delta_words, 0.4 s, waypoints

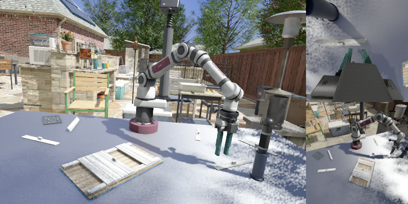R 302 335 701, -1 100 3, -95 0 -30, 30. Camera 396, 2 21 98, 100 -7 0

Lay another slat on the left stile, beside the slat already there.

R right 62 down 24 away 12 tipnear 2 ccw 7 tipright 1
